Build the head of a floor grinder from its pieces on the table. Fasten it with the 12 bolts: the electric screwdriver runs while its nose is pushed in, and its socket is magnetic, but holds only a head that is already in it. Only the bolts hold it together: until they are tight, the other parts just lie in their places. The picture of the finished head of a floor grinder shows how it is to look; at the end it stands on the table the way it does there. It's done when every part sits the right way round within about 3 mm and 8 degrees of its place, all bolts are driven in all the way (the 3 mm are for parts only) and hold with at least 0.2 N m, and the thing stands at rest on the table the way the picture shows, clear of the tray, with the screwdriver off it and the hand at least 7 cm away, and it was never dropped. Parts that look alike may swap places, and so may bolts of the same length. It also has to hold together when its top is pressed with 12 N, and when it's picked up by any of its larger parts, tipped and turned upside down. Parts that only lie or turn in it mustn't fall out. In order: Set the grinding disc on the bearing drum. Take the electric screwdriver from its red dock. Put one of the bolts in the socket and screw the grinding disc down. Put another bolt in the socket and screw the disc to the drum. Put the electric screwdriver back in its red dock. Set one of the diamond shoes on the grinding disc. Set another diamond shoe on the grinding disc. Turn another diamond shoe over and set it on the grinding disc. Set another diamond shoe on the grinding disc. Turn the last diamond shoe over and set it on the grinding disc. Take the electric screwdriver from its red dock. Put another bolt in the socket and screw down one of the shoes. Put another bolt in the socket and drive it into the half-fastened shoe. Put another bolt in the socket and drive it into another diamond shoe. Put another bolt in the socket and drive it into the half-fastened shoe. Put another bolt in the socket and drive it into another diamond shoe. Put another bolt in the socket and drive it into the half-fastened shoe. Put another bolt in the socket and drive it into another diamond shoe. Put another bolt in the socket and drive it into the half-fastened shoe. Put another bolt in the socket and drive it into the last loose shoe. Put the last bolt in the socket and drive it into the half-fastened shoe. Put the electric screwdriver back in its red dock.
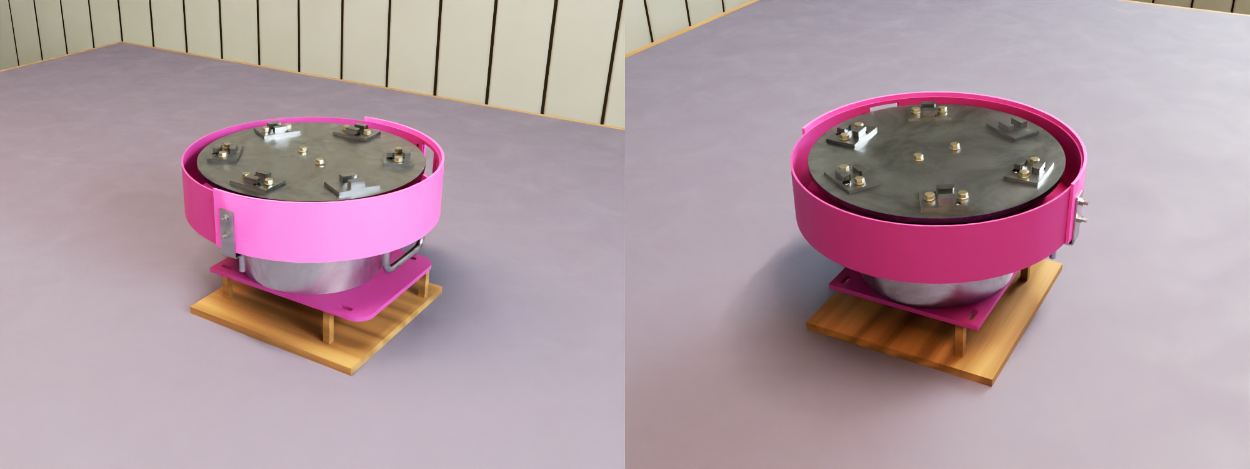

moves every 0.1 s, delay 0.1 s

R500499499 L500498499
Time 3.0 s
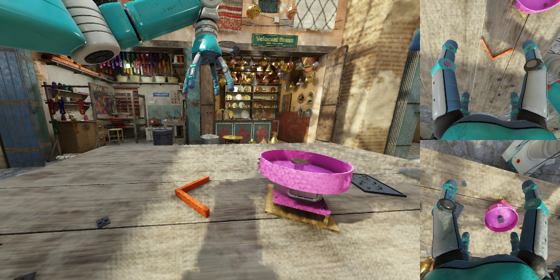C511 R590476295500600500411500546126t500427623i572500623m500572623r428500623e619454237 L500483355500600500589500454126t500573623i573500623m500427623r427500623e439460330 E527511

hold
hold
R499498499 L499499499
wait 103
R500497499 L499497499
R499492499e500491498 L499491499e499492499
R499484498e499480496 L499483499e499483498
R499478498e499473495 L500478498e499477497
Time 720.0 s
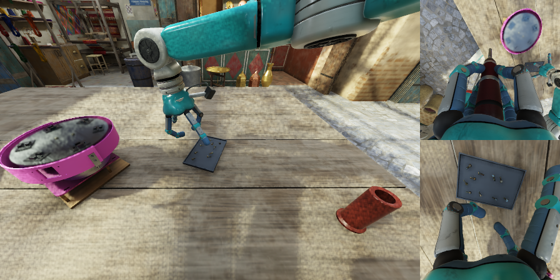C539 R487560335520598497421515441024t500481611i596500608m500519611r405500610e543492314 L413475275500600500466500594023t500519622i520500623m500483622r484500623e380416210 E480538

R509502505508541503500i495500504r503500502e515504504 Lt501474484i464507474m507526483r530508479
R509504505509548504500i495500504m500496498r504500504 Lt501474484i464507474m507526483r530508479
R510506504508550505500t500502500i495500504r504500503 Lt501475484i464507474m507526483r530508479
R510505504506551505500t500502500i495500504m500498499r505500504 Lt501475484i464507474m507526483r530508479
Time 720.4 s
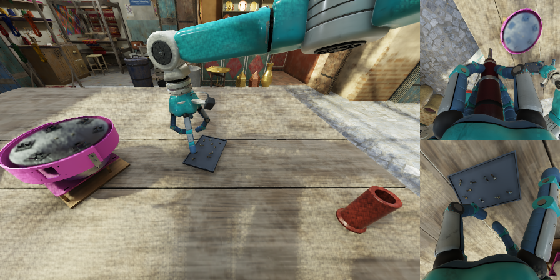C539 R490562337515599499401515496017t500484610i592500612m500514609r408500612e549495315 L413475275500600500466500594023t500519622i520500623m500483622r484500623e380416210 E480538

R510504505505552505500i495500504m500499500r505500504 Lt501475484i464507474m507526483r530508479
R510504505505551505500i494500504m500498500r505500503e518509500 Lt501474483i464507473m507526483r530508479
R510505504504548504500t500501500i496500502r502500501 Lt501474483i464507473m507526483r529508479
R507507504502542504500t500501500m500498500 Lt501475484i464507474m507526483r529508479
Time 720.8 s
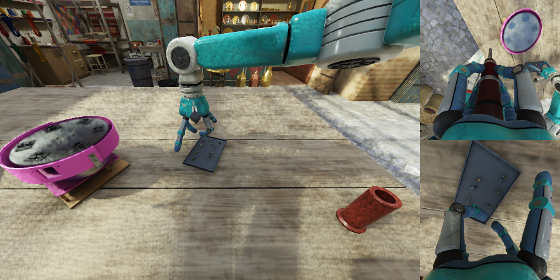C539 R494565340506600499427505568014t500486610i587500616m500513609r413500616e558500315 L413475275500600500466500594023t500519622i520500623m500483622r484500623e380416210 E480538

R505508503501531503500t500502500i497500502r503500501 Lt501475484i464507474m507526483r529508479
R503507501501518502500i497500502m500498500r504500502 Lt501475484i464507473m507526483r529508479
R501504499501509501500t500502500r505500503 Lt501475483i464507473m507526483r529508479
R501501499m500498500 Lt501475483i464507473m507526483r529508479
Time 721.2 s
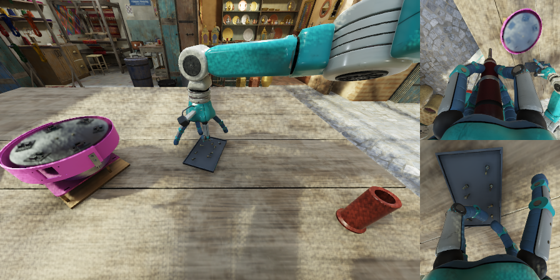C539 R496569341501600500466500594010t500488610i583500618m500511609r416500617e562504314 L413476275500600500466500594023t500519622i520500623m500483622r484500623e380416210 E480538

R500499499t500502500 Lt501475484i464507474m507526483r529508479
Rm500498500 Lt501475484i464507473m507526483r529508479
Lt501475484i464507473m507526483r529508479
Rt500501500m500498500 Lt501475484i464507473m507526483r529508479
Rt500502500 Lt501475484i464507473m507526483r529508479
Lt501475485i464507474m507526484r529508480
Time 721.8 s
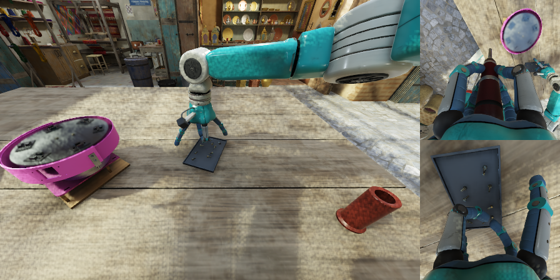C539 R496570341501600500469500595004t500491610i582500619m500508609r419500619e562505313 L413476275500600500466500594023t500519622i520500623m500483622r484500623e380416210 E480538

Rt500499502i515500489m500503503r485500489 Lt501475485i464507474m507526484r529508480
Lt501475484i464507473m507526483r529508479
Ri511500492m500503502r487500491 Lt501475483i464507473m507526483r529508479
Ri505500496 Lt501475484i464507474m507526484r529508480
Ri502500498r498500498 Lt501475484i464507474m507526484r529508480
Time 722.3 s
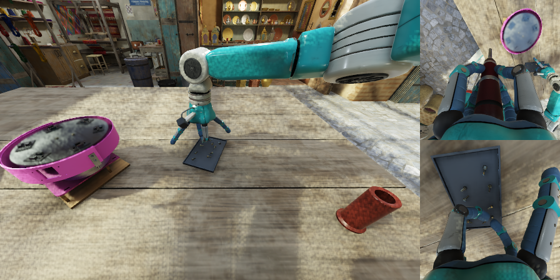C539 R496570341501600500469500595007t500490611i594500610m500510611r406500610e562505313 L413476275500600500466500594023t500519622i520500623m500483622r484500623e380416210 E480538

Lt501475484i464507473m507526483r529508479
Lt501475484i464507473m507526483r529508479
Lt501475484i464507473m507525483r529508479
Rr498500498 Lt501475485i464508474m507525484r529508480
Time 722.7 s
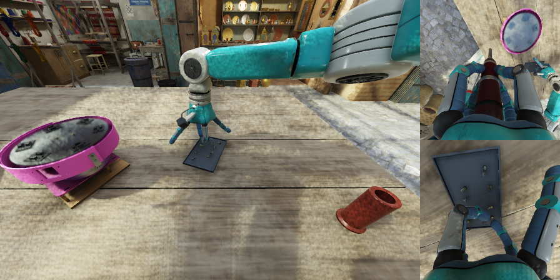C539 R496570341501600500469500595008t500490611i596500609m500510611r407500611e562505313 L413476275500600500466500594023t500519622i520500623m500483622r484500623e380416210 E480538

Rr498500498 Lt501475485i464508474m507525484r529508480
Rr498500498 Lt501475484i464508473m508525483r529508479
R500501499500501501500r496500496 Lt501475484i464508474m508525484r529508480
R499504499500502501500 Lt501475484i464508474m508525484r529508480
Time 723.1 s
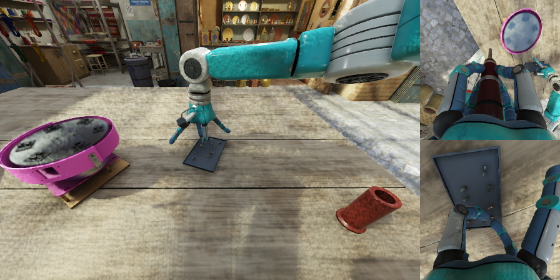C539 R496570341501600500469500595008t500490611i596500608m500511611r408500612e562505313 L413476275500600500466500594023t500519622i520500623m500483622r484500623e380416210 E480538

R499507499500503500500 Lt501475484i464508474m508525484r529509480
R499508499500503500500 Lt501475484i464508474m508525484r529509480
R500508499500502500500 Lt501475484i464508474m508525484r529509480
R500506498500502500500 Lt501475484i464508474m508525484r529509480
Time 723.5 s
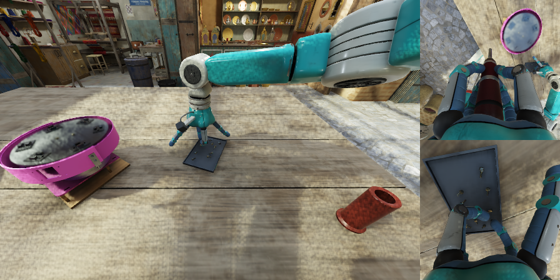C539 R495573341500600500472500596008t500490611i596500608m500511611r408500612e561506312 L413476275500600500466500594023t500519622i520500623m500483622r484500623e380416210 E480538

R500505498 Lt501475484i464508473m508525484r529509480
R501504498 Lt501475484i464508473m508525484r529509480
R501503499 Lt501475484i464508474m508525484r529509480
R500502500 Lt501475484i464508474m508525484r529509480
